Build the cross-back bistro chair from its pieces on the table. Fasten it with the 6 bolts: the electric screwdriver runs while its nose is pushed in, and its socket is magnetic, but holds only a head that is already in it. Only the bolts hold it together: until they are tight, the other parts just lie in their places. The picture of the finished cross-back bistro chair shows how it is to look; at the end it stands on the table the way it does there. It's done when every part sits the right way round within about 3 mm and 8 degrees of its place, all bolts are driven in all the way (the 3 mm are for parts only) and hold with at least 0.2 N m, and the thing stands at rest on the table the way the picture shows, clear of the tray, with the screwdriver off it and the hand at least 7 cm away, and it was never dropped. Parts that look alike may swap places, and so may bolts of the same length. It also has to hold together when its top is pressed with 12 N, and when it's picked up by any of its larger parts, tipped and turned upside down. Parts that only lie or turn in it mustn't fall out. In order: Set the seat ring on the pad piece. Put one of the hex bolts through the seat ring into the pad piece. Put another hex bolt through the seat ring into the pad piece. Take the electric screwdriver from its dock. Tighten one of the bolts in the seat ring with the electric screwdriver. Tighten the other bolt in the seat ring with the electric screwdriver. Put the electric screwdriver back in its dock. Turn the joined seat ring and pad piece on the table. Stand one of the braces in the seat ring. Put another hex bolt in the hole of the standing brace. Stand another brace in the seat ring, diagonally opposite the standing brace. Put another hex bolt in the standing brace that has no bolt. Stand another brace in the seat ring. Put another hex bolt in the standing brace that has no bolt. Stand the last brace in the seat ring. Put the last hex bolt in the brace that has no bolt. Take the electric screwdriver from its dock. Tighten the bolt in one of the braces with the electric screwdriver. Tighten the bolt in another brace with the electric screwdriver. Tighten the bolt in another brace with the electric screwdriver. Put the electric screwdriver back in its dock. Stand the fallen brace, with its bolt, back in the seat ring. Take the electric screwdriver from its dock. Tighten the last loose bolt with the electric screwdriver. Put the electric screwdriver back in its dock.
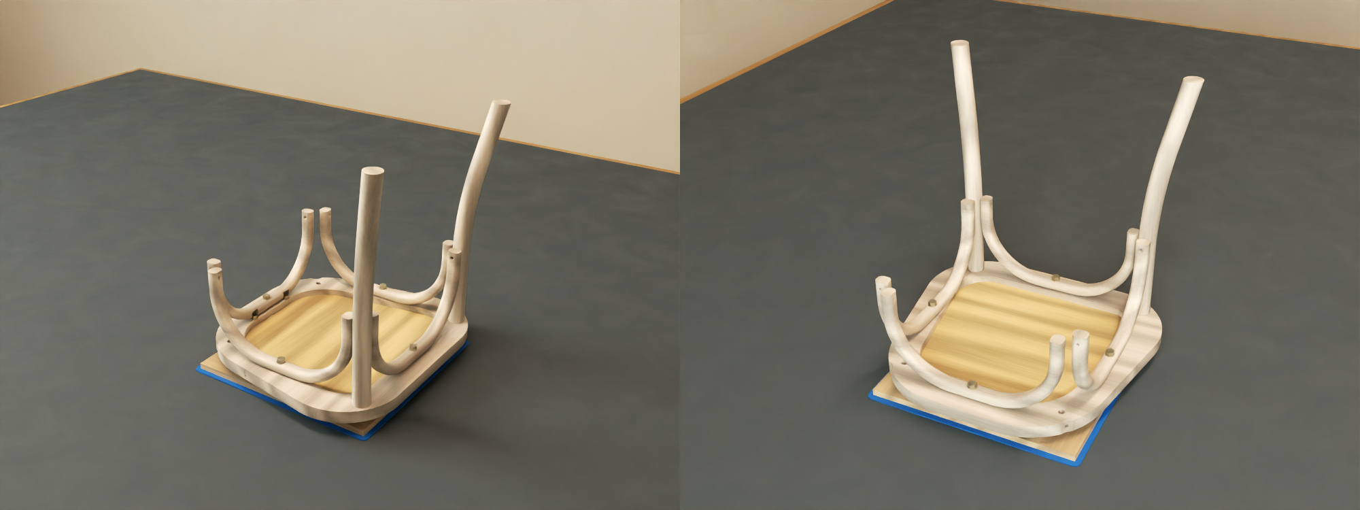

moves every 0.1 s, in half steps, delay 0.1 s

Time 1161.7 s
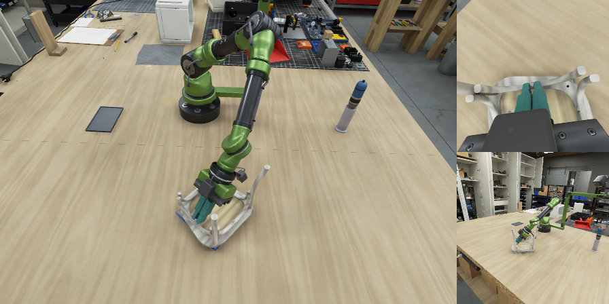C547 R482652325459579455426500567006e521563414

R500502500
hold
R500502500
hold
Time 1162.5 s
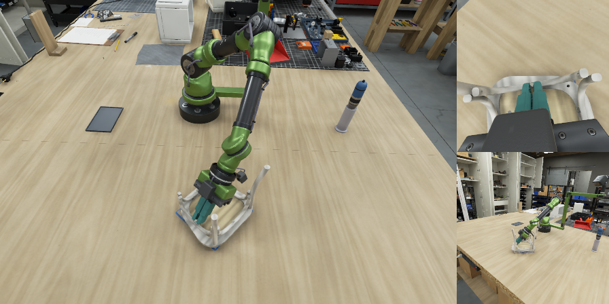C547 R482653325459579455426500567006e521563414

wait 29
R500504500
R502506499
R502508499
R500506500
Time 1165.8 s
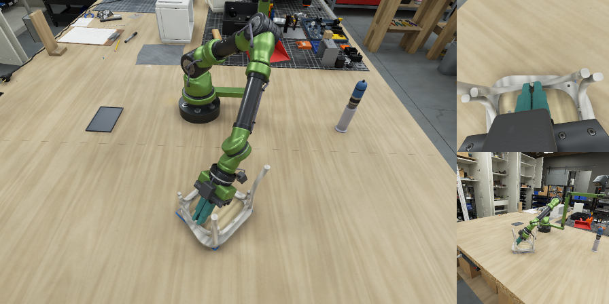C547 R482653325459579455426499567006e521564413

R500506500
hold
hold
hold
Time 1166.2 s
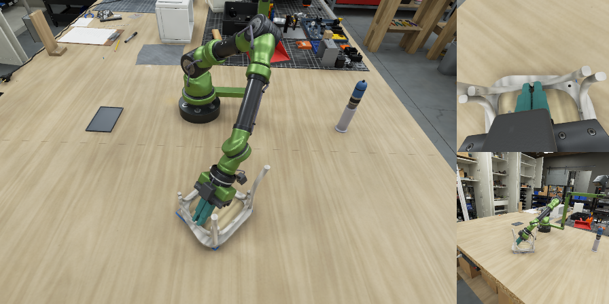C547 R482654325458579455426500567006e521564413

hold
hold
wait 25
R503502501500500500515
R503502501500500500505
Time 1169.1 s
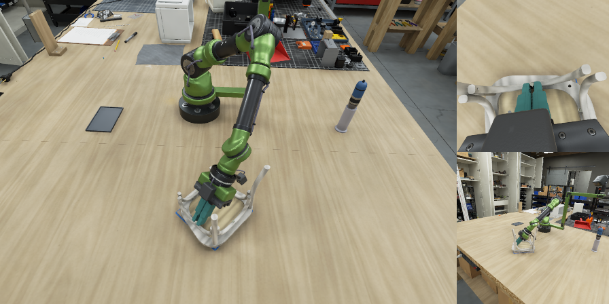C547 R482654325458579455426500567006e521564413

hold
hold
hold
hold
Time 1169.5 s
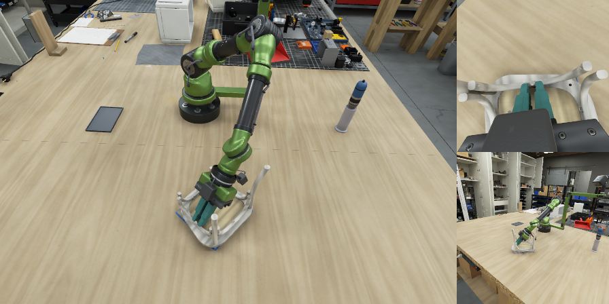C547 R482654325458579455426499567011e522565413

hold
hold
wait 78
R501496502
R503482505
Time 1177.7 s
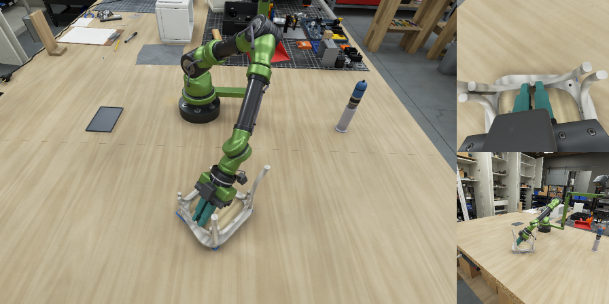C547 R482654325458579455426500567011e522565413

R508464514
R516446530e491456543
R521436546500500500540e481442557
R524438554502498499540e465432557
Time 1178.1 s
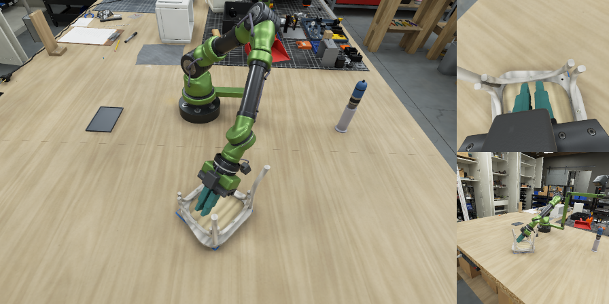C547 R484645330459579455426500567011e521559419

R526444557503498501540e440428551
R538448557503492501540e425430546
R556454552506478501540
R569468551510468501530
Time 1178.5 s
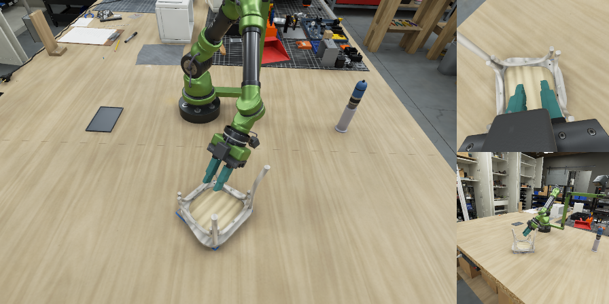C547 R492633342461580453422499563033e509544431

R568480549512466500500e439466526
R563484545512464500500e443474519
R563484541510464501500e453480515
R565484540511464503500
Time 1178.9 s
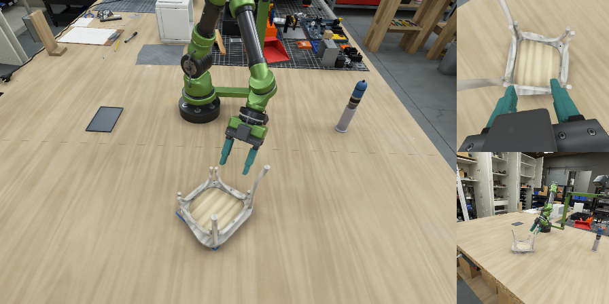C547 R506628352474583451408494539056e496536438

R560484540510464501500e465488512
R559486541508462502500
R555488539508464502500
R558488540510464501500
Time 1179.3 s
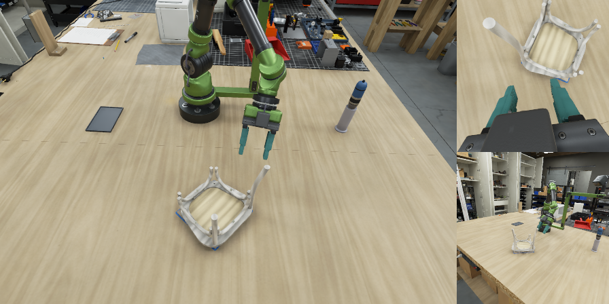C547 R519625361486586451401491512056e488533441

R556486541508462502500
R556486541508462502500
R558486540507464500500
R559486539507464500500
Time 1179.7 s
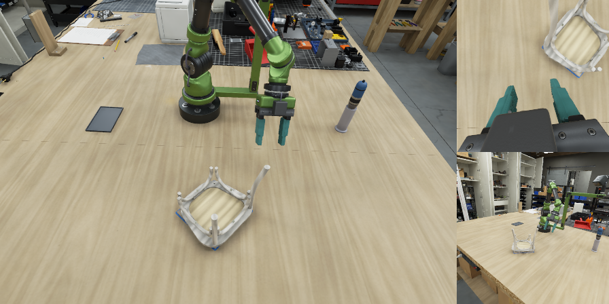C547 R532622370498589454402489484056e486532444

R561486542507462503500
R561486542506462501500e496500498
R560486540506464501500
R555486539506464501500
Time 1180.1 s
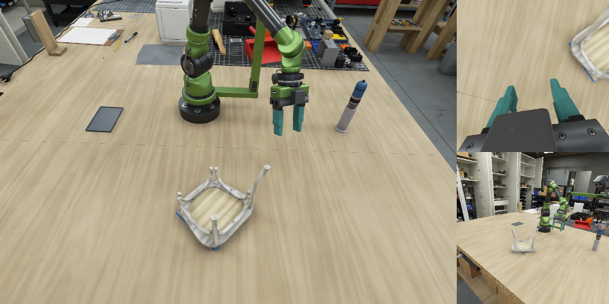C547 R545618379509591459411490457056e485532445

R559488546506462501500
R560488543506462501500
R560488540506462501500
R559488541504462500500
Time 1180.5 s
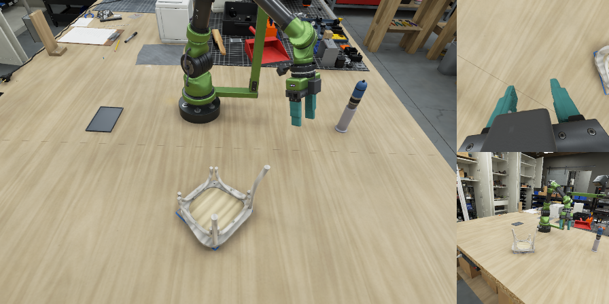C547 R558616388518593467427490433056e486532445

R557488542504462500500
R557488542504462500500
R557488542503462501500
R557488542503462501500
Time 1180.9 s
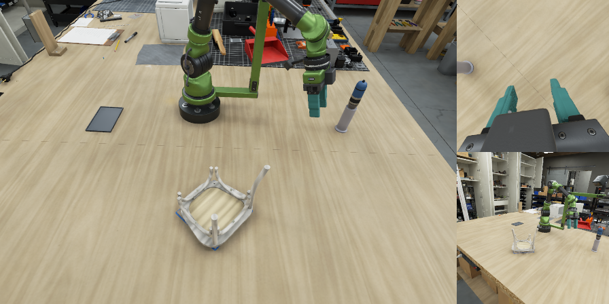C547 R570613398526594477449493414056e489533443

R557486542504464500500
R554484542504464500500
R554484542502462499500
R556486541503462498500
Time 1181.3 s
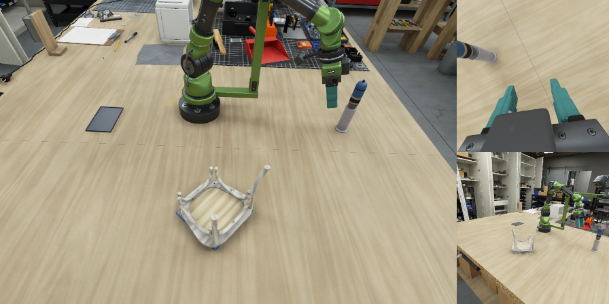C547 R582610407531594487475495403056e494534440

R555486539503462498500
R555484539503462498500
R555484543503462498500
R555486546502462499500
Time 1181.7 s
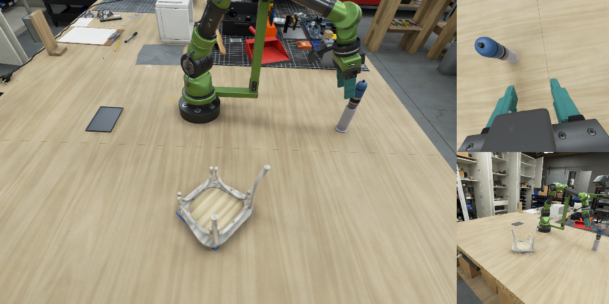C547 R594606416534594499504497400056e500537436

R555486546502462499500e541528475
R558484549503464498500
R562482546504464495500
R560486547502466496500e552544477
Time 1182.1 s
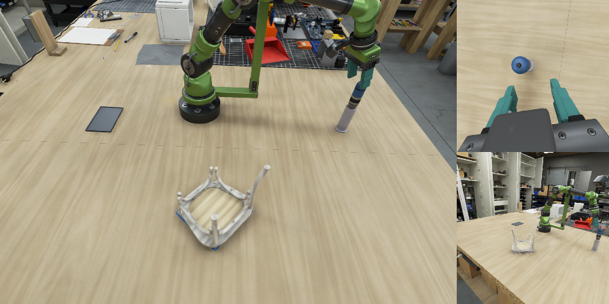C547 R607603426534594510532499405056e509543432

R550494539502472496500
R535504526503480498500e534536483
R518514514502490499500
R508518502e506512487
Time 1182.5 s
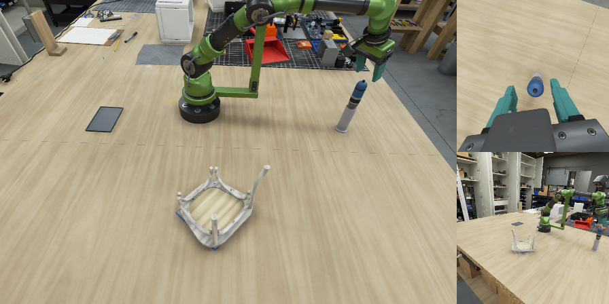C547 R616602434532593519549500413056e520552428

R504512502499498498500
hold
R501502502500500500500
hold
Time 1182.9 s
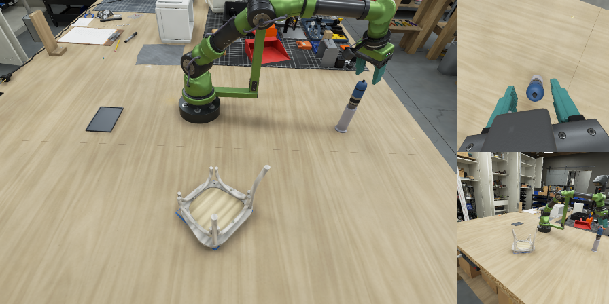C547 R617605434533593518550500413056e521554426

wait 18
R500502500
R500512500502500499500
R500522500501500497500
R500532500501500497500
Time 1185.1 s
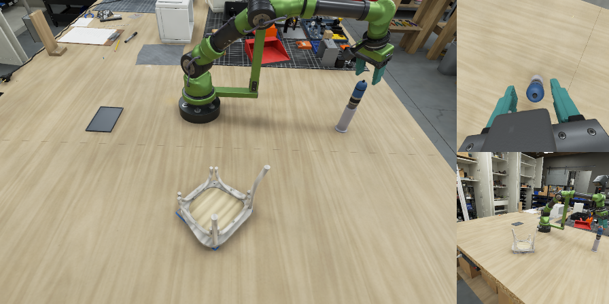C547 R617606434533592519550500413056e520554426

R502536499502500496500
R502542499501500497500
R500542500501500497500
R500540500
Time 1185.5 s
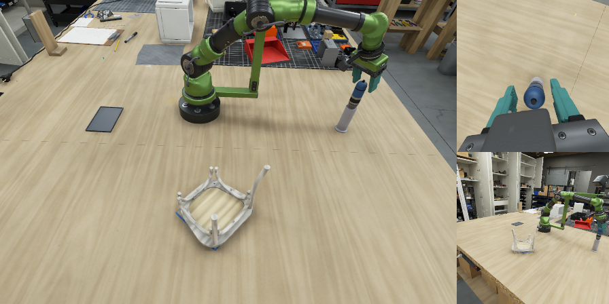C547 R617614434535592520550499413056e520555424

R500534500
R498528501
R499524498
R500520500
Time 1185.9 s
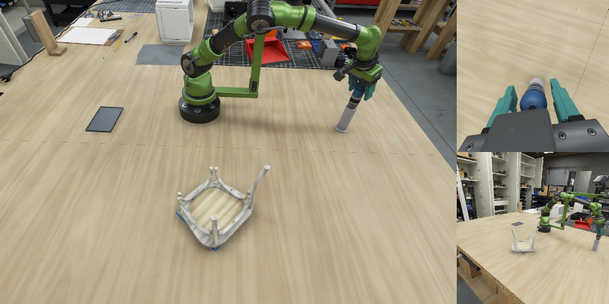C547 R617621434536591520550499413056e520556422

R500514500
R500506500e500504493
R500504500
R500502500
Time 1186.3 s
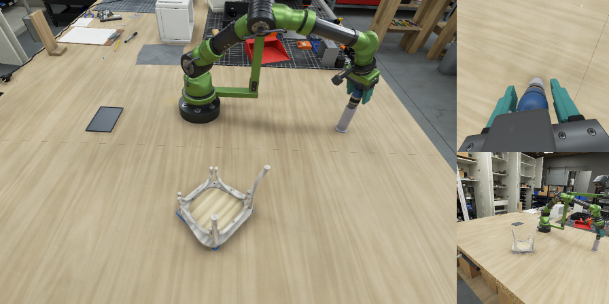C547 R617624434536591520550499413056e520557421

hold
R500500500500500500460
R500500500500500500460
R500500500500500500460
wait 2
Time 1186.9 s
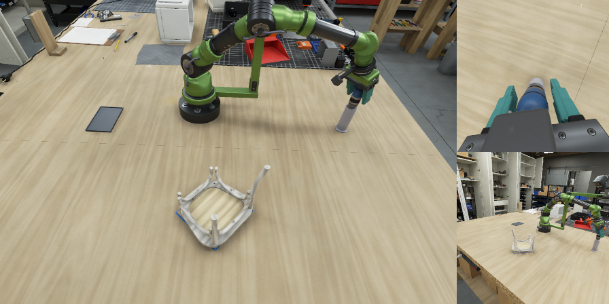C547 R617625434536591520550499413050e520557421

R500500500500500500460
R500500500500500500490
R500500500500500500490
R500500500500500500490
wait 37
R500488500
R502470499
R502440499
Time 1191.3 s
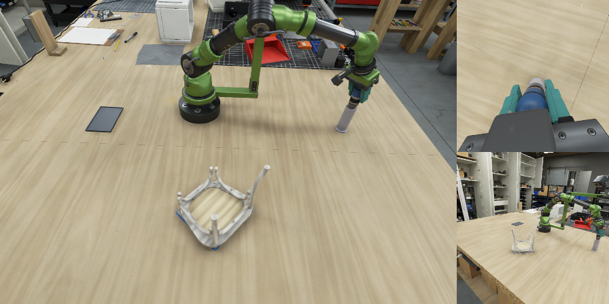C547 R617624434536591520550499413039e520557421

R502414499
R502398499
R500392500
R486402485500506500500
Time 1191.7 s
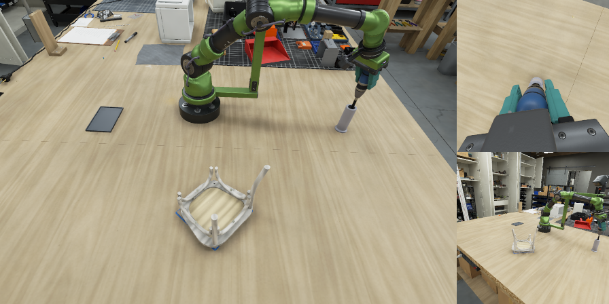C547 R617608434536591520550499413039e519554424

R466420464500514500500
R446444444498524501500
R429466431499530503500
R421480422501534502500
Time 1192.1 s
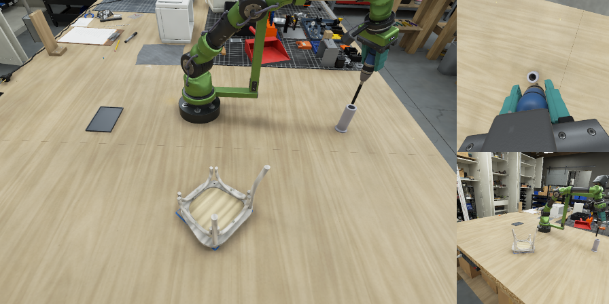C547 R611590427537591516541499409039e513548426

R423482421501536502500
R424482423499538503500
R425482422499538503500
R423482418499538503500
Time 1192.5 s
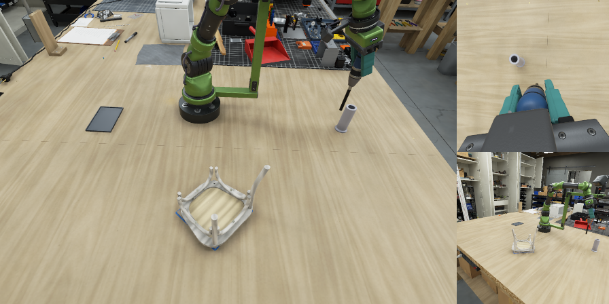C547 R594586410539592506515500401039e497539428

R421480417499538503500
R420480420501538502500
R422478424501538502500
R425478424501538502500
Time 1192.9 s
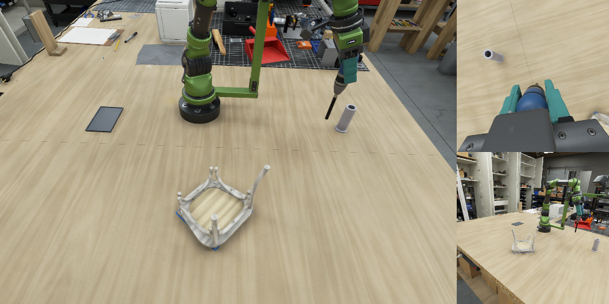C547 R577582392538592495486500401039e487535433

R424478423501538502500
R423478421498538501500
R423476421498538501500
R424478420500538500500
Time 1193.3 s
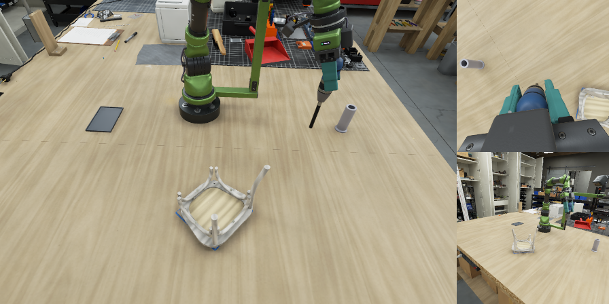C547 R560578375534593484458500409039e482533435

R423480418500538500500
R422482419500538500500
R422480419500538500500
R423480421500538500500
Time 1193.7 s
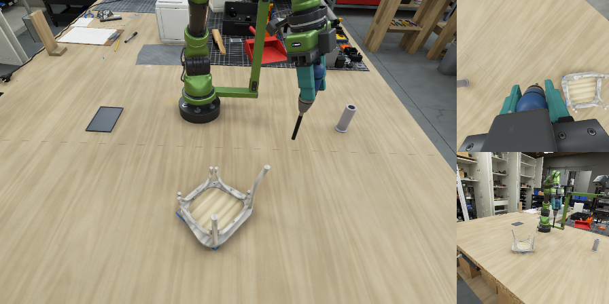C547 R543573358529593475434500425039e480534433

R423480425498538501500
R421478426498538501500
R419476426500538500500
R418482424500536500500
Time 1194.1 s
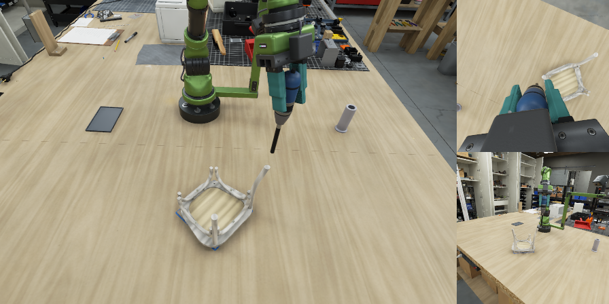C547 R526569341520593468415500447039e480536426

R419490423498534501500
R432522432498528501500
R448560447499520498500
R472590470499510498500
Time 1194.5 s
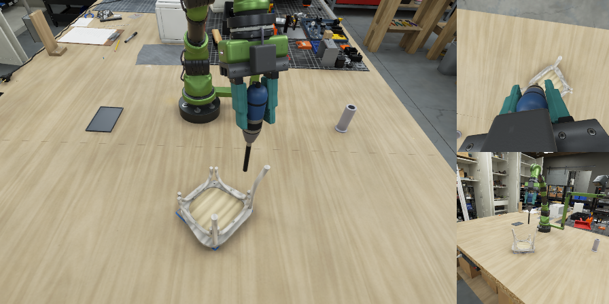C547 R509569325511593464405500470039e479541415

R490602492
R501606502
R504606502500500500500e488500500
R504594502
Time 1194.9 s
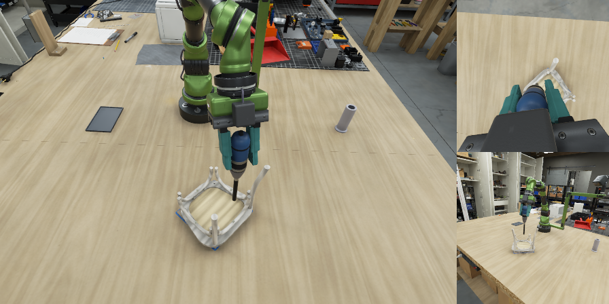C547 R506590321510592463403500474039e476540416

R502580503
R501560502
R498540501
R500522500
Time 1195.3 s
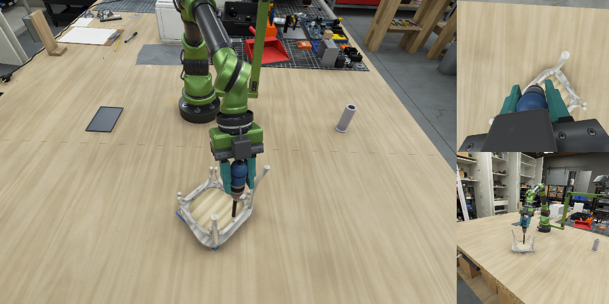C547 R506608321510592463403500474039e475541415

R500510500
R501502502
hold
R500498500
